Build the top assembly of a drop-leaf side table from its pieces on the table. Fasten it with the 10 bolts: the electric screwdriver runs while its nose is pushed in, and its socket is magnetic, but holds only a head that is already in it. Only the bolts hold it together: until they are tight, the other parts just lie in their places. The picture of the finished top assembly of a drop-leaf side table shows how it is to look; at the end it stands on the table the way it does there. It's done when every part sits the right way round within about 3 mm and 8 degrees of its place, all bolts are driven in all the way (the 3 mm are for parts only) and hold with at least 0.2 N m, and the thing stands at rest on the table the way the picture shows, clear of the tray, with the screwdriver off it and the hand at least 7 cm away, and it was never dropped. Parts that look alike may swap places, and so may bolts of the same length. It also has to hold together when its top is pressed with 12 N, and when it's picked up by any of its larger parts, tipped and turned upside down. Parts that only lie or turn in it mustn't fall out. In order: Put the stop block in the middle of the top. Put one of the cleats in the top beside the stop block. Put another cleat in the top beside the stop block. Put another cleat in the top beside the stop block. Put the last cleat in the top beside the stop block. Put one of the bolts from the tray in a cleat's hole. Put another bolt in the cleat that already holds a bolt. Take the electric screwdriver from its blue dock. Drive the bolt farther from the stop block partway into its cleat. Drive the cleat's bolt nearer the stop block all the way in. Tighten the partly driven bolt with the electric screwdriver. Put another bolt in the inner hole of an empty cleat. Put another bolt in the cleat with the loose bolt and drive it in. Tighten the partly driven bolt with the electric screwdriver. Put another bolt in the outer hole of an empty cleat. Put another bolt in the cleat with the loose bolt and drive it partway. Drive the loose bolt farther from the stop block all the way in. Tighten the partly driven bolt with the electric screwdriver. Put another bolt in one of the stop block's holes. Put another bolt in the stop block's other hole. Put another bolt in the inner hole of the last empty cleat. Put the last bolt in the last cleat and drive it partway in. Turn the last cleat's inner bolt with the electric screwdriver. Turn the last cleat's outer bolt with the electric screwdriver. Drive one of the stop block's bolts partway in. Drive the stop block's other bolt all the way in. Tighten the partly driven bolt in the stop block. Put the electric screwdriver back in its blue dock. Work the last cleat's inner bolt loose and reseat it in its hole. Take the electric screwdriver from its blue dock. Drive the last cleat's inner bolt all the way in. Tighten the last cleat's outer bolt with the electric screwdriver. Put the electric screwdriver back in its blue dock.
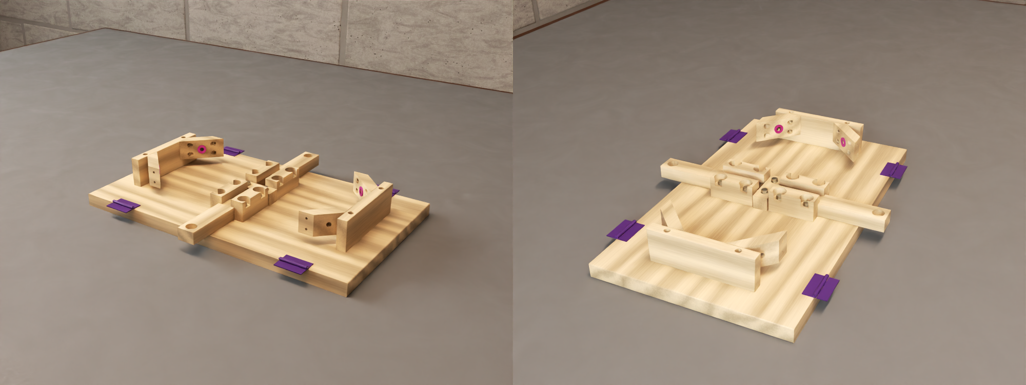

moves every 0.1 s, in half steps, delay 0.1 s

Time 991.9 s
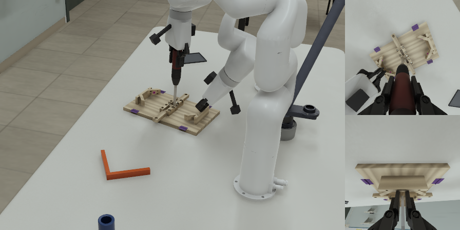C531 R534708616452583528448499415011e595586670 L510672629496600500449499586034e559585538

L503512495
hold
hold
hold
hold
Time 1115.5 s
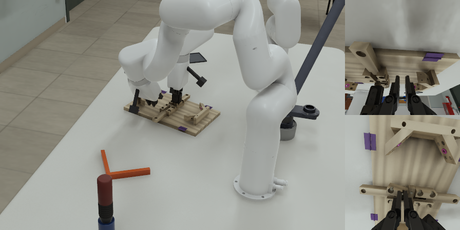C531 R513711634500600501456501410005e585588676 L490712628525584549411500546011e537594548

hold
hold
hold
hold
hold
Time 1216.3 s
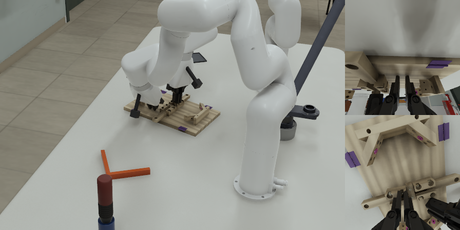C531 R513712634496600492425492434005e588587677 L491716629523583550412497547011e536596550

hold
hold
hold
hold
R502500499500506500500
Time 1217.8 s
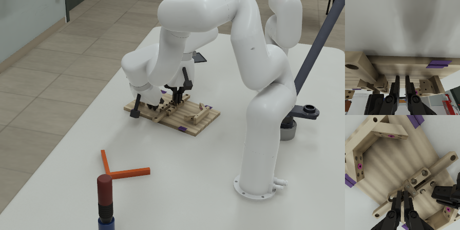C531 R513712634495600492404493472005e588587677 L491716629523583550412497547011e536596550

hold
R500500500
hold
hold
hold
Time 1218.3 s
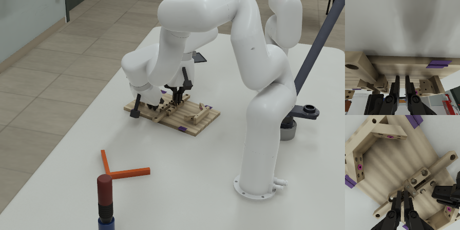C531 R513712634496600492404494472005e588587677 L491716629523583550412497547011e536596550

hold
hold
hold
hold
hold
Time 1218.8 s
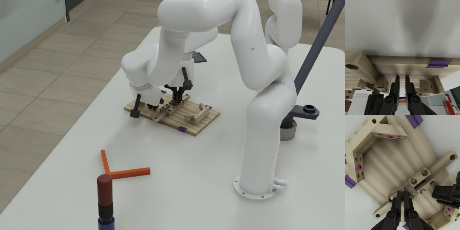C531 R513712634496600492404494472005e588587677 L491716629523583550412497547011e536596550

hold
hold
hold
hold
hold
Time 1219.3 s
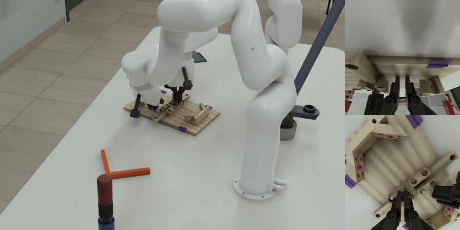C531 R513712634496600492404494472005e588587677 L491716629523583550412497547011e536596550

hold
hold
hold
hold
hold
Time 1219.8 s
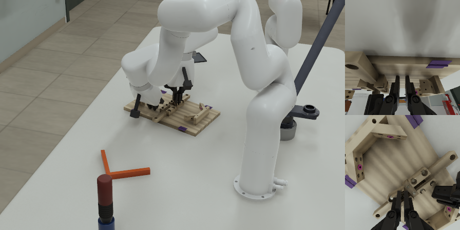C531 R513712634496600492404494472005e588587677 L491716629523583550412497547011e536596550

hold
hold
hold
hold
hold
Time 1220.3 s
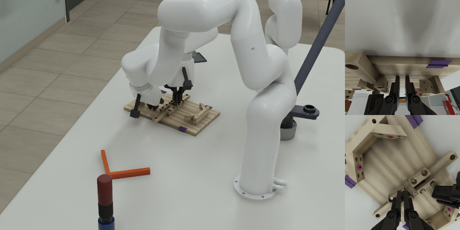C531 R513712634496600492404494472005e588587677 L491716629523583550412497547011e536596550

hold
hold
hold
hold
hold
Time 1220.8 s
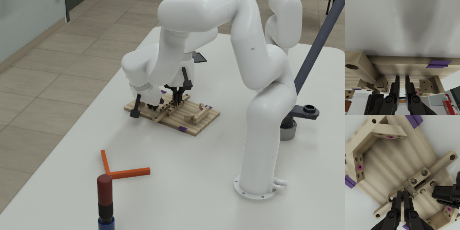C531 R513712634496600492404494472005e588587677 L491716629523583550412497547011e536596550

hold
hold
hold
hold
hold
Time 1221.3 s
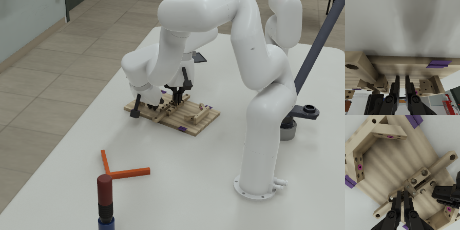C531 R513712634496600492404494472005e588587677 L491716629523583550412497547011e536596550

hold
hold
hold
hold
hold
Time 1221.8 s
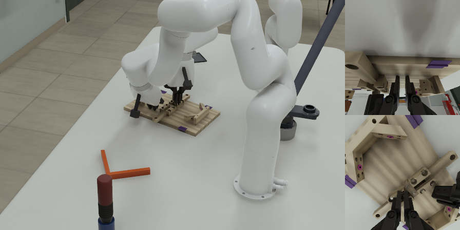C531 R513712634496600492404494472005e588587677 L491716629523583550412497547011e536596550

hold
hold
hold
hold
hold
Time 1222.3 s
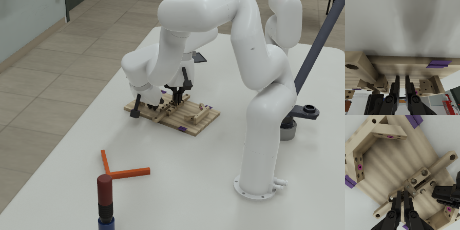C531 R513712634496600492404494472005e588587677 L491716629523583550412497547011e536596550

hold
hold
hold
hold
hold
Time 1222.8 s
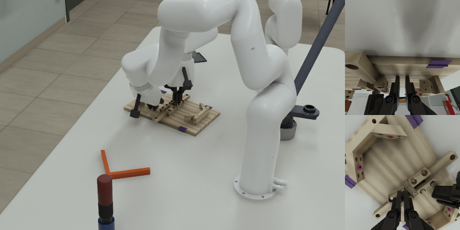C531 R513712634496600492404494472005e588587677 L491716629523583550412497547011e536596550

hold
hold
hold
hold
hold
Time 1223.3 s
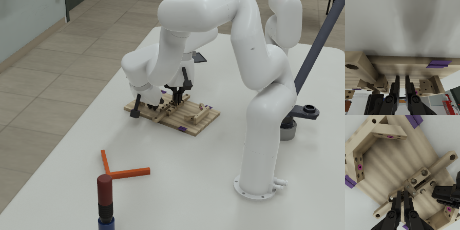C531 R513712634496600492404494472005e588587677 L491716629523583550412497547011e536596550

hold
hold
hold
hold
hold
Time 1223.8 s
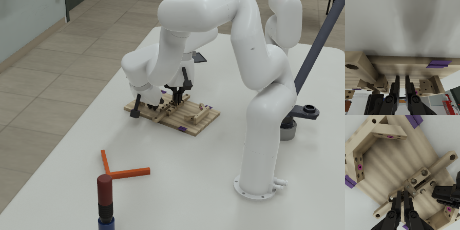C531 R513712634496600492404494472005e588587677 L491716629523583550412497547011e536596550

hold
hold
hold
hold
hold
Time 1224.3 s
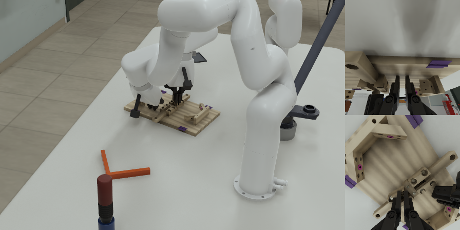C531 R513712634496600492404494472005e588587677 L491716629523583550412497547011e536596550

hold
hold
hold
hold
hold
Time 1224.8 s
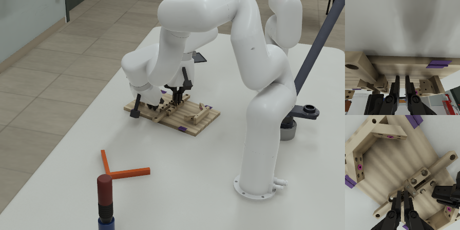C531 R513712634496600492404494472005e588587677 L491716629523583550412497547011e536596550

hold
hold
hold
hold
hold
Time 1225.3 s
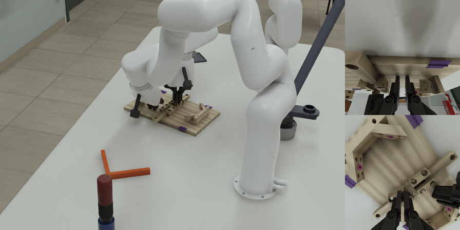C531 R513712634496600492404494472005e588587677 L491716629523583550412497547011e536596550

hold
hold
L511528494
L507522496
L506516498
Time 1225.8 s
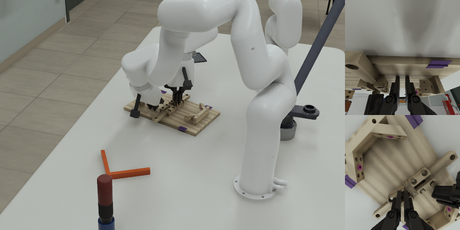C531 R513712634496600492404494472005e588587677 L491716629524583550412497547011e536596550

L504510499
L502504499
L500498500
L500492500
L498488501
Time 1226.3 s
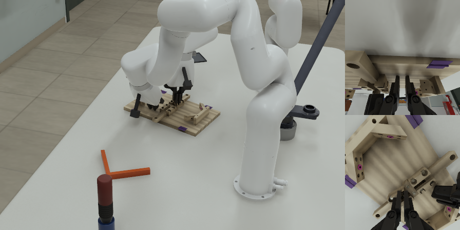C531 R513712634496600492404494472005e588587677 L491716629524583550412498547011e536596549

L496488501
L498494501
hold
hold
hold
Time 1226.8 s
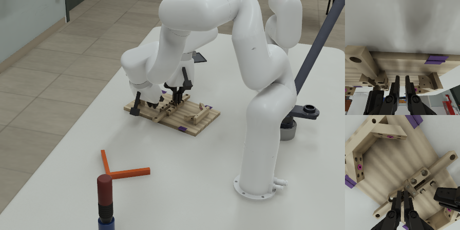C531 R513712634496600492404494472005e588587677 L491714629524583550412497547011e537595549

hold
hold
hold
hold
hold
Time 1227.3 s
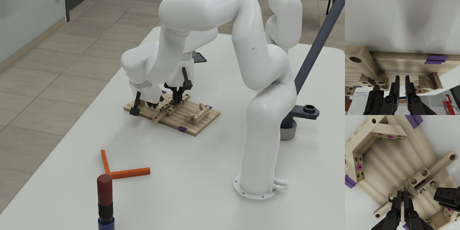C531 R513712634496600492404494472005e588587677 L491714629524583550412497547011e537595549

hold
hold
hold
hold
R500500500500498500500
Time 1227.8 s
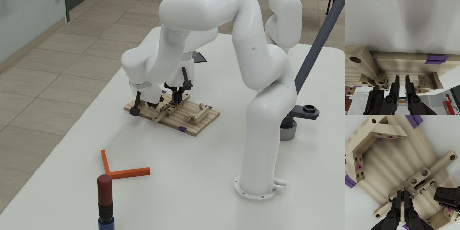C531 R513712634496600492404494472005e588587677 L491714629524583550412497547011e537595549

R500500500501486502500
R500500500501472502500
R500500500501466502500
R500500500503468501500
R500500500503478501500
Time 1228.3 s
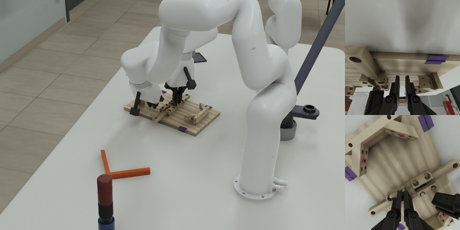C531 R513712634496600492412493452005e588587677 L491714629524583550412497547011e537595549

hold
hold
hold
hold
hold
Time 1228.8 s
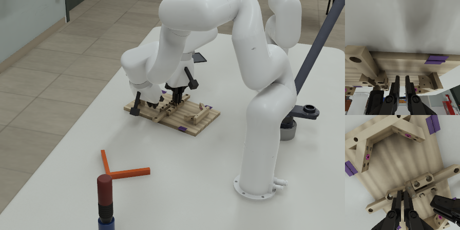C531 R513712634496600493414493449005e588587677 L491714629524583550412497547011e537595549

hold
hold
hold
hold
hold
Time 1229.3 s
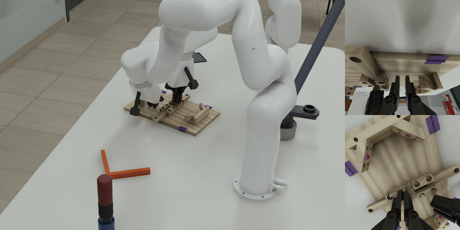C531 R513712634496600493414493449005e588587677 L491714629524583550412497547011e537595549

R500500500500492500500
R500500500501480502500
R500500500501470502500
R501500502501464504500
R501500502501470502500
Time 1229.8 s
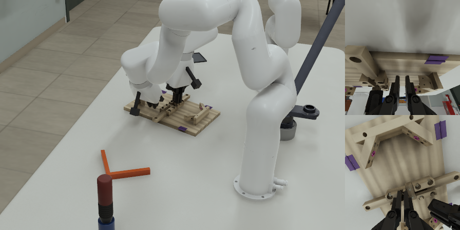C531 R513711634495600492428491431005e588587677 L491714629524583550412497547011e537595549

R499500503501484502500
hold
hold
hold
hold
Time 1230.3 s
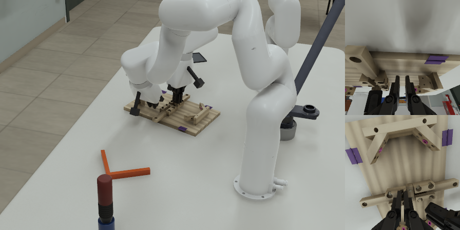C531 R513711634496600492431491428005e588587677 L491714629524583550412497547011e537595549

hold
hold
hold
hold
hold
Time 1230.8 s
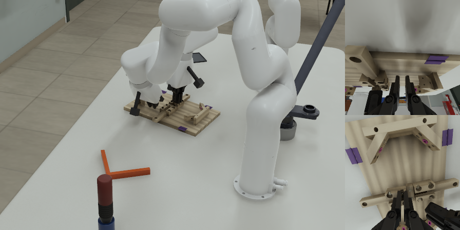C531 R513711634495600492431491428005e588587677 L491714629524583550412497547011e537595549

hold
R499500503500494500500
R499500503501484502500
R499500503503478501500
R499498504503478501500
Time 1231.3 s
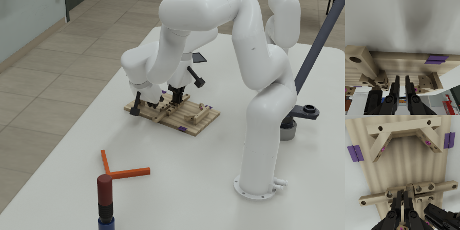C531 R513711634496600492438491422005e588587677 L491714629524583550412497547011e537595549

R497500505503484501500
R497500505501492502500
hold
hold
hold
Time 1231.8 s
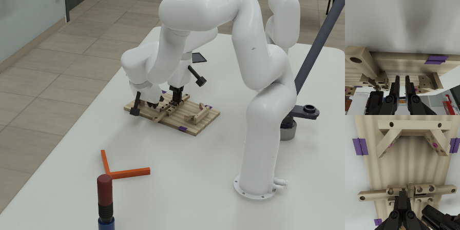C531 R513711635495600492444491417000e588587678 L491714629524583550412497547011e537595549

hold
hold
hold
hold
hold
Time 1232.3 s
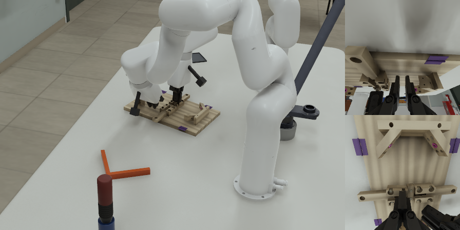C531 R513711635495600492444491417000e588587678 L491714629524583550412497547011e537595549

hold
hold
hold
hold
hold
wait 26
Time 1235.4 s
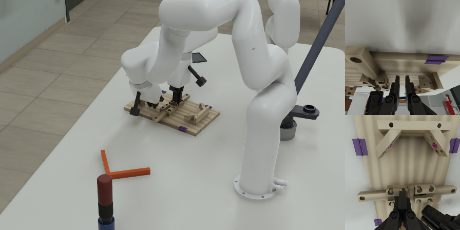C531 R513711635495600492444491417000e588587678 L491714629524583550412497547011e537595549

hold
hold
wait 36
R500500500500500500514
R500498500502500499509
R501498497504500499500
